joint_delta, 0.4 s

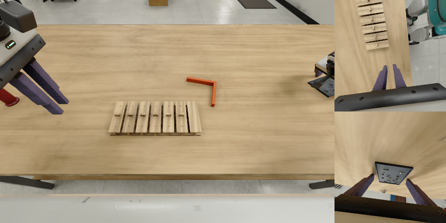R joints 79 57 -94 50 -136 60 -98, 587 -726 17, 27 -69 -67, 93 36 0, 116. L joints 97 63 -71 123 107 -109 -28, 350 269 167, 0 0 -100, -100 0 0, 21. Torso joints 234. Base. Camera 142 0 432, 58 0 -82, 0 -100 0

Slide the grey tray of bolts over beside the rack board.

R499500502498503495500455 L500499500500500500501500 B500500500
